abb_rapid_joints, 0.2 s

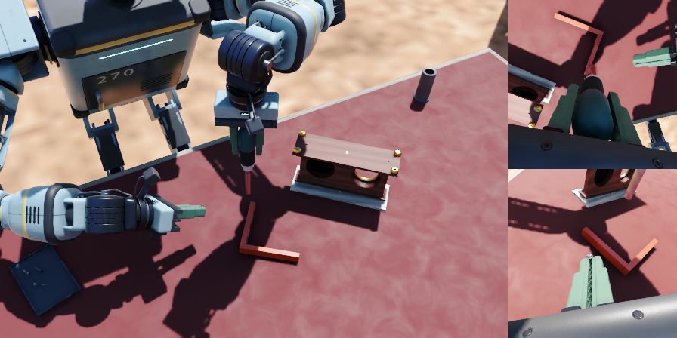R joints 88 35 -62 98 -75 52 -76, 519 -5 851, -2 88 -48, 88 24 41, 2. L joints 144 22 -93 82 109 -98 31, 547 99 1026, 1 0 -100, -50 -87 -1, 34. Torso joints 331. Base. Camera 1166 -195 1727, -60 30 -74, 44 90 0
T_ROB_R: MoveAbsJ [88.1,34.8,-62.4,98.3,-75.0,51.9,-75.9], vmax, fine, tool0;
T_ROB_R: g_MoveTo 1.9;
T_ROB_L: MoveAbsJ [144.1,22.1,-92.9,82.2,109.1,-97.9,30.8], vmax, fine, tool0;
T_ROB_L: g_MoveTo 34.1;
Set_torso [331.2];
Set_base [0.0,0.0,0.0];

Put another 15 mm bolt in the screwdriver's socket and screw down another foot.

T_ROB_R: MoveAbsJ [85.0,29.2,-60.8,93.9,-71.5,47.2,-71.2], vmax, fine, tool0;
T_ROB_R: g_MoveTo 0.0;
T_ROB_L: MoveAbsJ [144.1,22.2,-92.8,82.3,109.1,-98.0,30.9], vmax, fine, tool0;
T_ROB_L: g_MoveTo 0.0;
Set_base [0.1,-0.1,0.0];
